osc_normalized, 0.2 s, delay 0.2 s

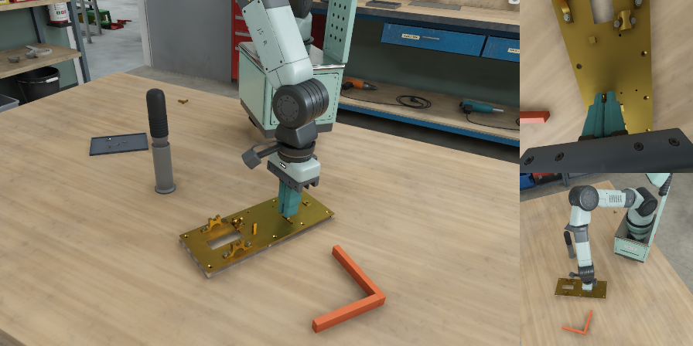R 140 405 45, 1 -1 -100, 30 -95 2, 5. Camera 400 960 506, -28 -80 -53, -95 31 4

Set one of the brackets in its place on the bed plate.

[0.000, 0.000, 0.000, 0.000, 0.000, 0.000, 0.57]
